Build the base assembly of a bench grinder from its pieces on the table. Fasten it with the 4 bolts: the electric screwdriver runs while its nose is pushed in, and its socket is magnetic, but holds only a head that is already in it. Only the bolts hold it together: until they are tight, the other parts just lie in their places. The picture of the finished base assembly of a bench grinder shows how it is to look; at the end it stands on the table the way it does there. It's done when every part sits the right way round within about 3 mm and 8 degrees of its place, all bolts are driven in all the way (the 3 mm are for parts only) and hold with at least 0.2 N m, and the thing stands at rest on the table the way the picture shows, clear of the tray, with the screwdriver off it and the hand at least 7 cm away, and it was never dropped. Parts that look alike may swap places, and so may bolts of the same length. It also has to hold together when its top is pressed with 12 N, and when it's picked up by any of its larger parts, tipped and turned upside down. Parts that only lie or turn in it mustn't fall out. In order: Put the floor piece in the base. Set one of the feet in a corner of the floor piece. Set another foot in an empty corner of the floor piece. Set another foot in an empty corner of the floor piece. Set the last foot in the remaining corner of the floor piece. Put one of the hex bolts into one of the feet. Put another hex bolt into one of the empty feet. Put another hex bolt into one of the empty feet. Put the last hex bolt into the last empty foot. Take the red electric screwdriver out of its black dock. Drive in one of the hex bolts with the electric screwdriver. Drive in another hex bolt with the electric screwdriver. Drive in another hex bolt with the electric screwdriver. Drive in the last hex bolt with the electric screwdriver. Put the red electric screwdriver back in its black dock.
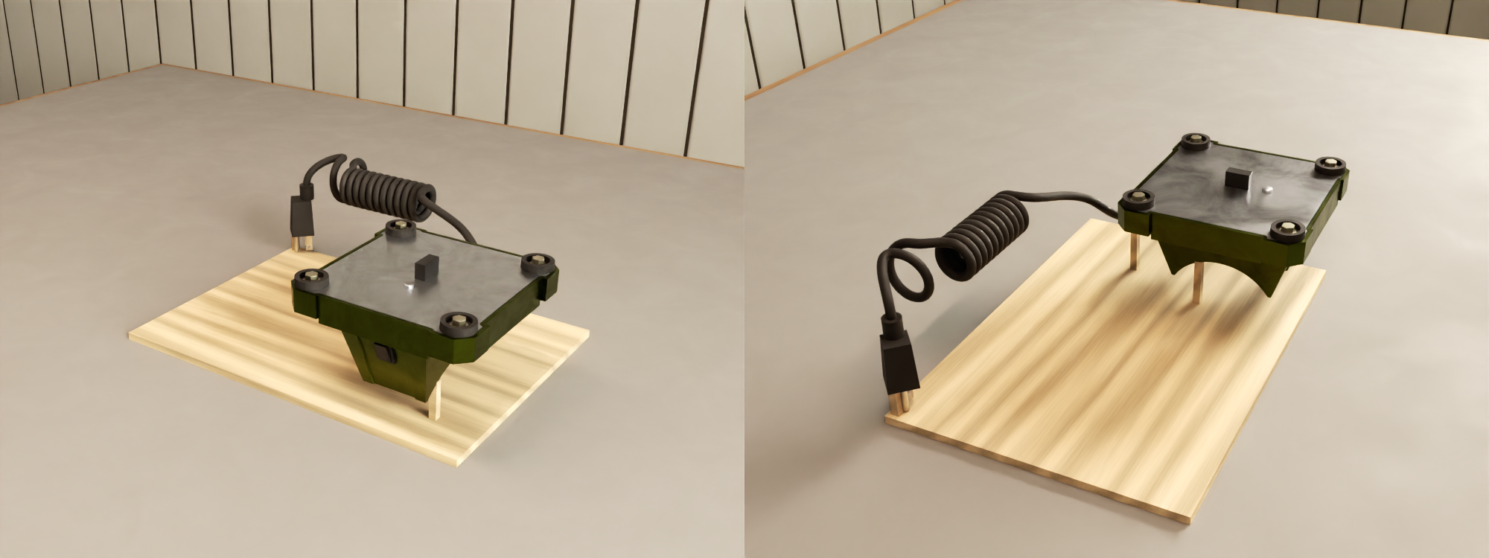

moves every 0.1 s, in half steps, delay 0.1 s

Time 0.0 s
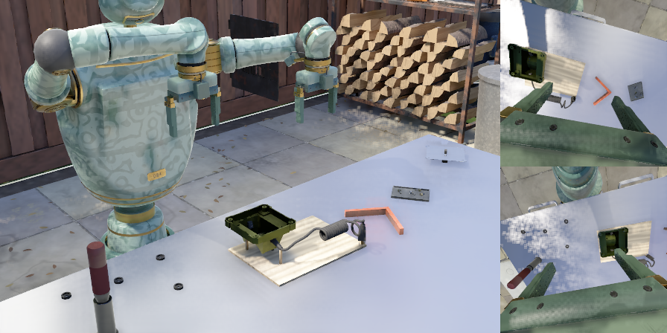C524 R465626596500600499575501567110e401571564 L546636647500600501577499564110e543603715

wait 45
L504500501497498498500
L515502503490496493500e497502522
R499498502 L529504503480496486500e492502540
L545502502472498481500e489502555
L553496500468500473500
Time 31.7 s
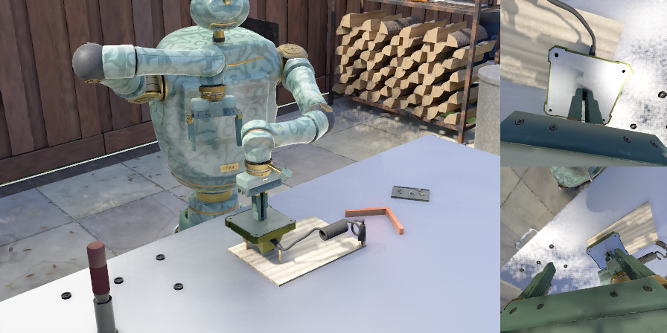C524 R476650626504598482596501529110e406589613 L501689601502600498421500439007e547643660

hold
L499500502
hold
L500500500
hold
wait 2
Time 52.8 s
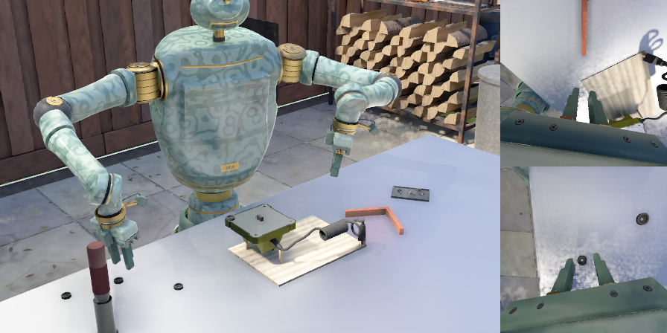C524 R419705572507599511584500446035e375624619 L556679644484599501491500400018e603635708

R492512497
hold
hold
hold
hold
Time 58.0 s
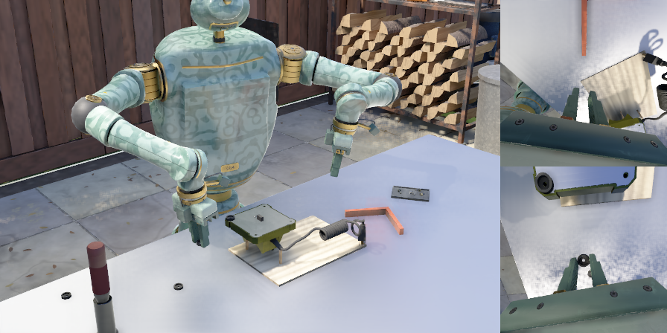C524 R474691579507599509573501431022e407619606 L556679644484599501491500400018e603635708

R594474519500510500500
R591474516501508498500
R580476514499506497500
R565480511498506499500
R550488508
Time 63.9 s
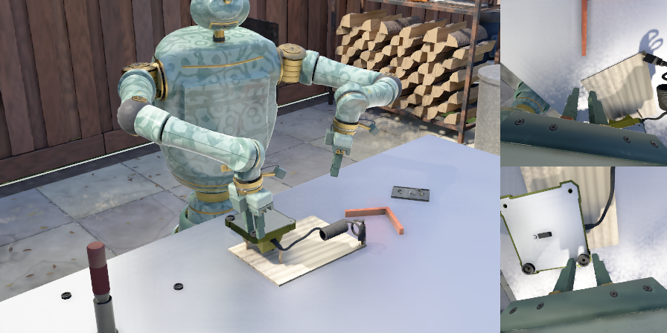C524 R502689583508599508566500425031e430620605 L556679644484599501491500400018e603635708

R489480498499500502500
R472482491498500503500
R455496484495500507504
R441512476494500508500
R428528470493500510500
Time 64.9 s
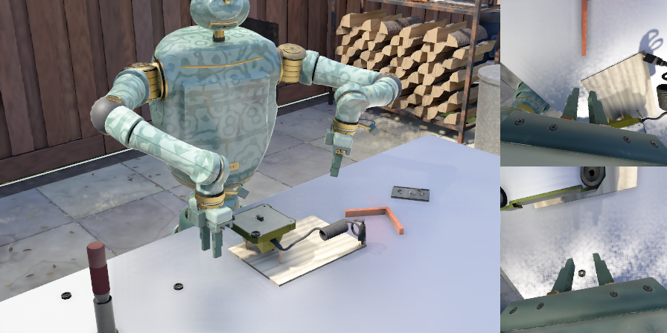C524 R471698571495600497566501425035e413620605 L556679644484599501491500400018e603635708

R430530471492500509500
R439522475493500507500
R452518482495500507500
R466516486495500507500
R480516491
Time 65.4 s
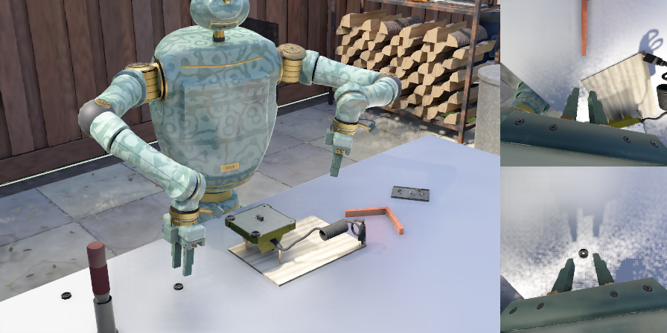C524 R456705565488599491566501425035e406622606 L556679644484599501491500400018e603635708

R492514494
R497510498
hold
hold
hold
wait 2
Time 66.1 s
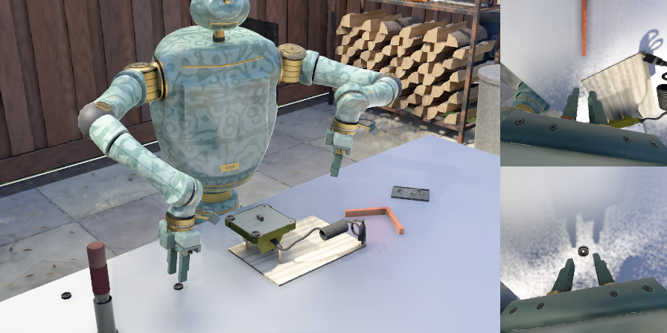C524 R455707564488599491566501425035e406623606 L556679644484599501491500400018e603635708

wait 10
R499500502500500500503
R499506502
R500516500500500500494
R500524500
R500526500
R499522502
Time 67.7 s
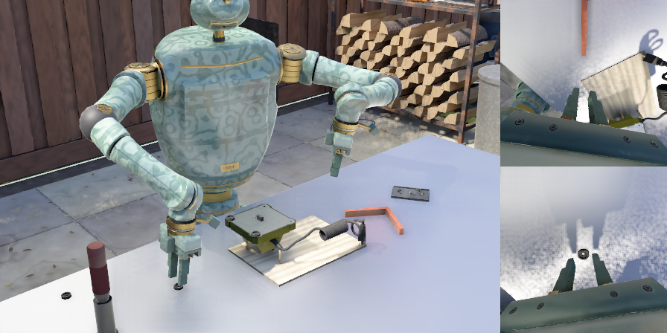C524 R455711564488599491566501425032e408626605 L556679644484599501491500400018e603635708

R500516500
R500508500
hold
hold
R499498502500500500468
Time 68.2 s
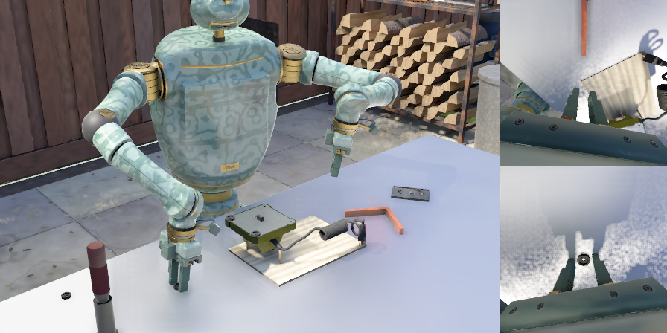C524 R455715564488599491566501425032e408627605 L556679644484599501491500400018e603635708

hold
hold
hold
hold
R500500500
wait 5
R500498500
R500490500
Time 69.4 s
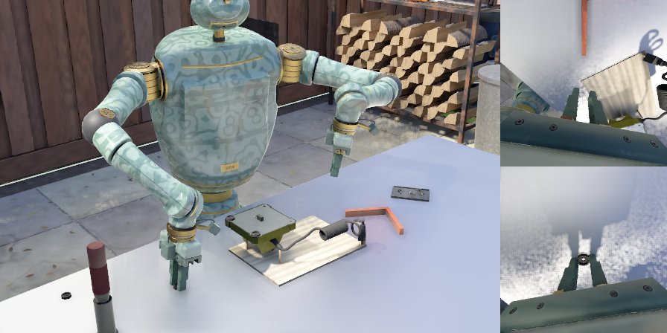C524 R455714564487599491566502425022e408627605 L556679644484599501491500400018e603635708

R501480503
R507464505500496500500
R514452507500494500500
R532444517500486500500
R551440528500478500500
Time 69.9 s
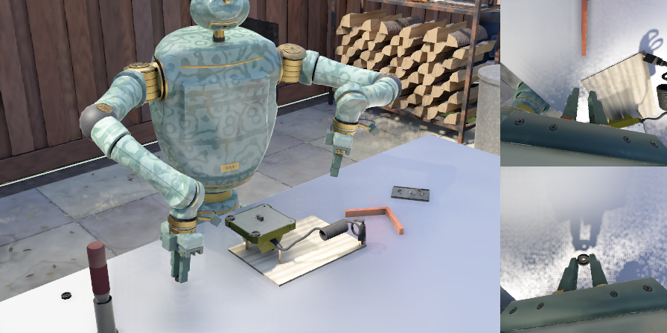C524 R458705565488599490570501429022e407621605 L556679644484599501491500400018e603635708

R566436535503474499500
R570436539503472499500
R573434538501470498500
R573434538501470498500
R575442542502468501500
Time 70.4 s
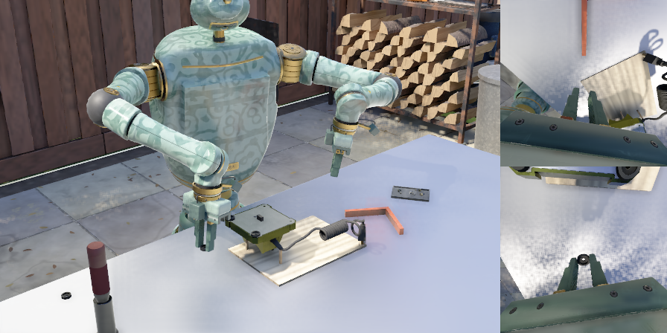C524 R475689574492599488585501447022e416611605 L556679644484599501491500400018e603635708

R579452544500468500500
R586464547500468500500
R590476550500466500500
R591490548500466500500
R590504550499468497500
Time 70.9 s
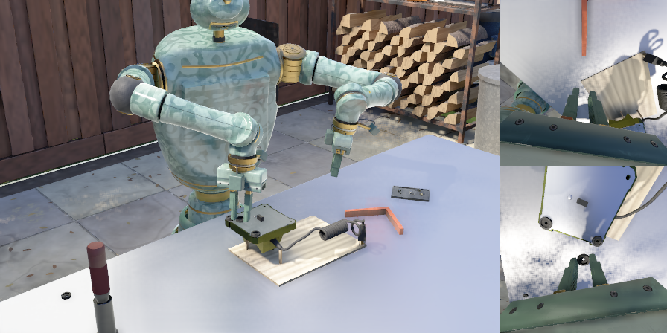C524 R497679586495599486597502476022e433607607 L556679644484599501491500400018e603635708

R585512549499472497500
R579516547498472499500
R569514540498476499500
R558512532498482499500
R542512524500486500500
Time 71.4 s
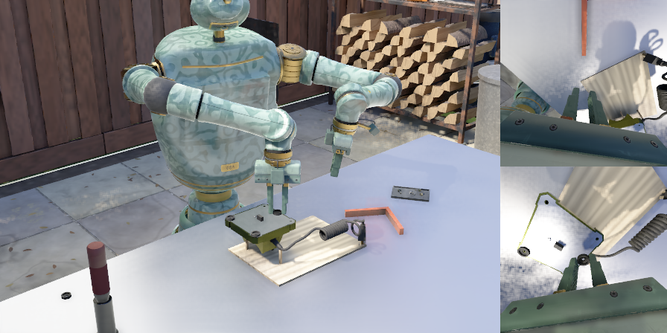C524 R518683597499599485600501500022e450610611 L556679644484599501491500400018e603635708

R528512516500490500500
R514512507498494499500
R506512502
R502508501
hold
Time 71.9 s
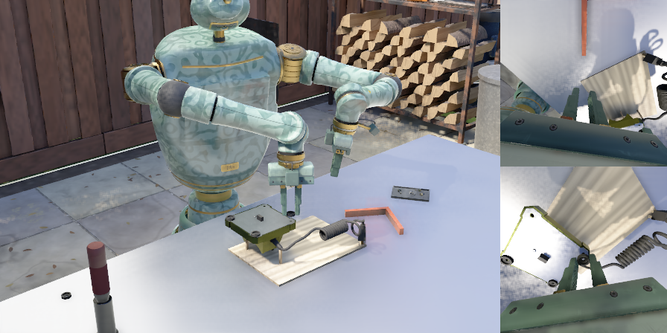C524 R523686600500599484600501507022e454612613 L556679644484599501491500400018e603635708

hold
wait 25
R500502500
R498508499
R498514499
R500514500
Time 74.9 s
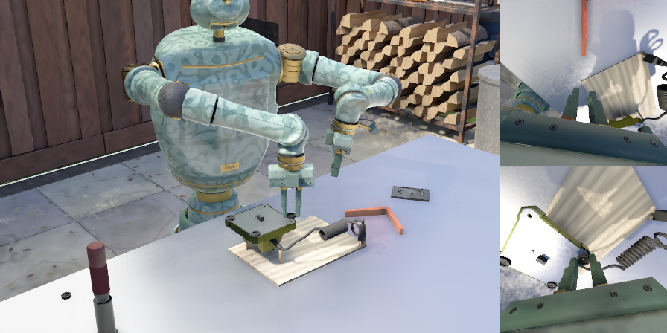C524 R523688600500599484600501507022e454614613 L556679644484599501491500400018e603635708

R499512502
R499508502
hold
hold
hold
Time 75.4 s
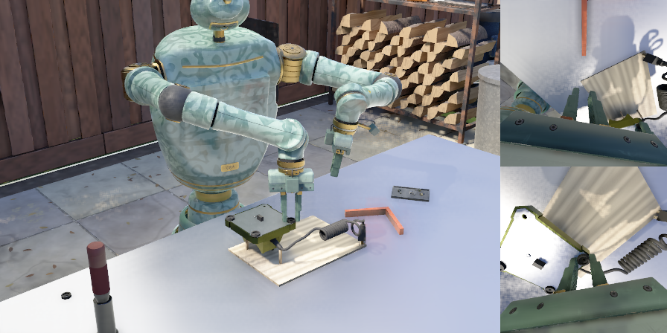C524 R523690600500599484600501507022e455615613 L556679644484599501491500400018e603635708

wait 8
R500498500501500498515
R500498500501500498509
hold
hold
R499498502
R497490501
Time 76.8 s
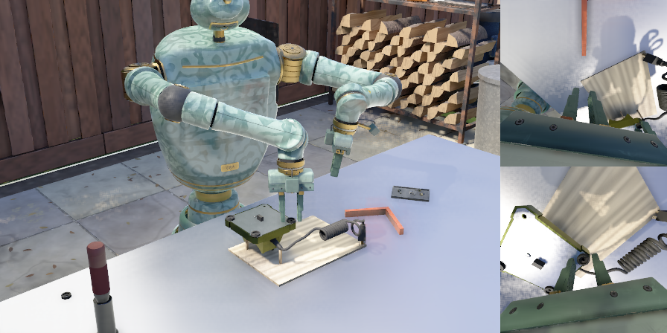C524 R523690600501599485600500507031e454615612 L556679644484599501491500400018e603635708

R496478499
R480474494500504500500
R459474486500506500500
R434484476502508501500
R416496471502512501500
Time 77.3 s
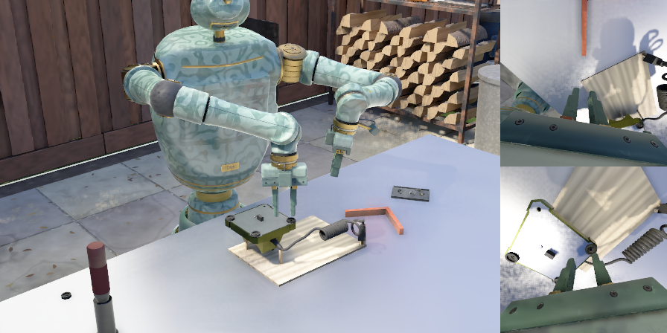C524 R515685597500599485600500503031e446610610 L556679644484599501491500400018e603635708

R405502469500514500500
R399504470500514500504
R395504469502514501500
R393504468501514503500
R392506467501514503500
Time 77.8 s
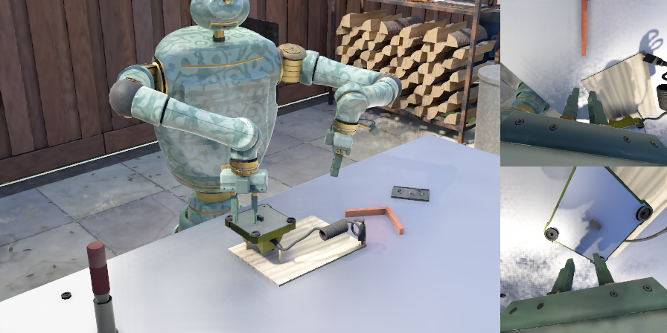C524 R488686589498599485600500490035e422608605 L556679644484599501491500400018e603635708

R393506465502514501500
R394506464500514500500
R396506465500514500500
R396510465501516503503
R397514466501516503500
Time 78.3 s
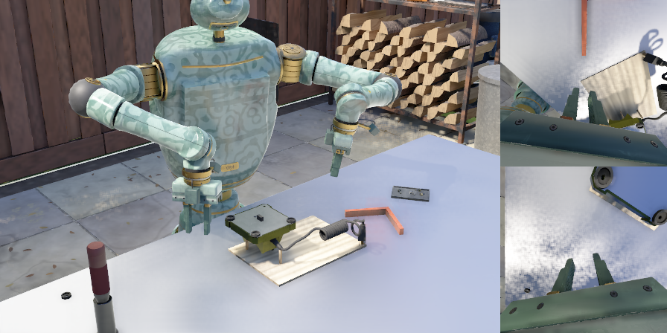C524 R460688579496599486597500477038e398609608 L556679644484599501491500400018e603635708

R399516467499514502496
R399514467500514500500
R396516467500514500500
R397518466499514502500
R399522467499514502500
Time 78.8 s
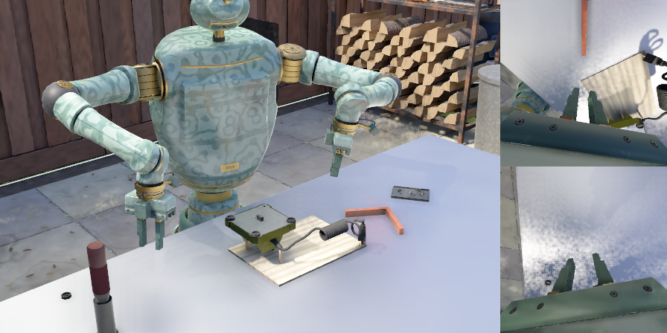C524 R433693570494599487593501464034e381613615 L556679644484599501491500400018e603635708

R399524467499516502500
R399526470499516502504
R399526470500514500500
R402524469500512500500
R408522468499512502500
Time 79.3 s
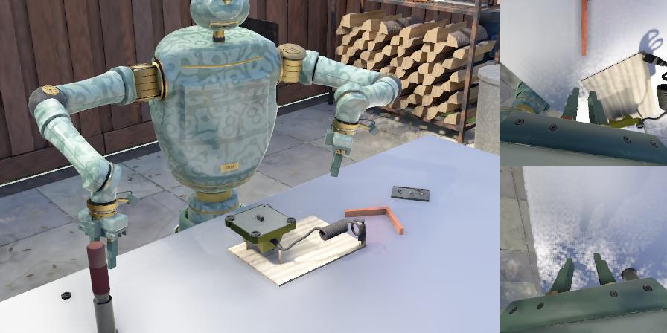C524 R406700562493599488588501452038e371618622 L556679644484599501491500400018e603635708

R420522472499512502500
R434518476497510501500
R451516483497508501503
R466516489
R483516493499502502495
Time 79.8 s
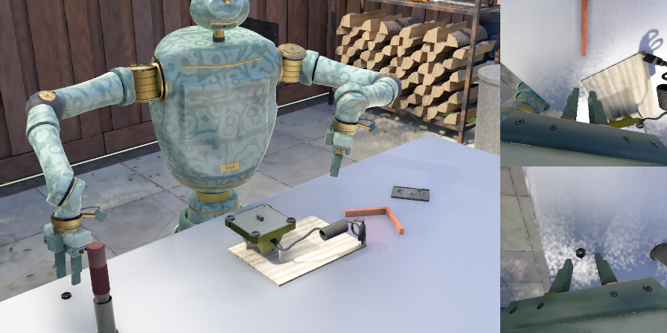C524 R390705556491599488584500445041e370621623 L556679644484599501491500400018e603635708

R492516497
hold
hold
R502498501500500500500
hold
R500500500
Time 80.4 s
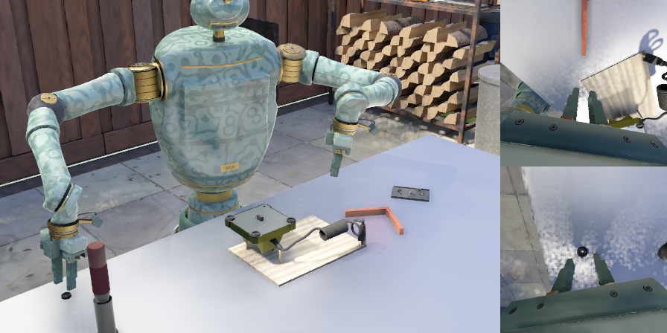C524 R389707556491599488583501445036e371622622 L556679644484599501491500400018e603635708

hold
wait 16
R499502502500500500503
R499510502
R499520502500500500493
R497526501
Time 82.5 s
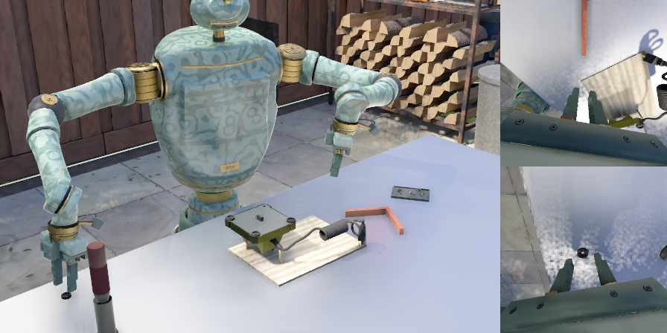C524 R389710556491599488584501445037e371623622 L556679644484599501491500400018e603635708

R497526501
R497520501
R499512502
R500504500
hold
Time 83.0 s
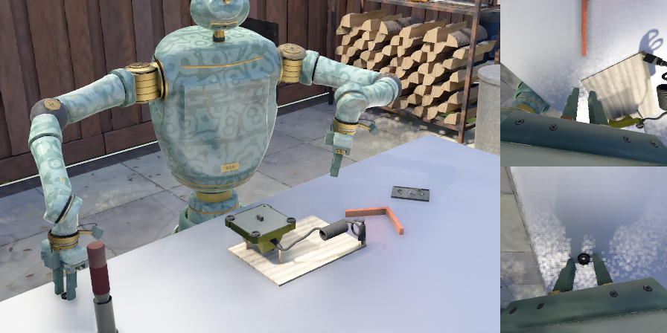C524 R389714556491599488583501445032e372625621 L556679644484599501491500400018e603635708

hold
R501500503500500500468
hold
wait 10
R500496500
R499488502
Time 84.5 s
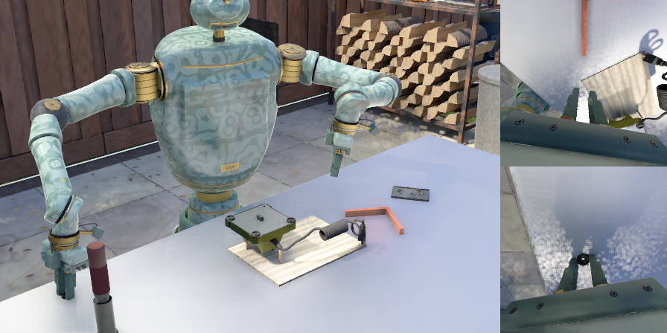C524 R389714556491599488583501445022e372625621 L556679644484599501491500400018e603635708

R502476504
R512464511500502500500
R526456523500506500500
R548460540500510500500
R565468557501512498500
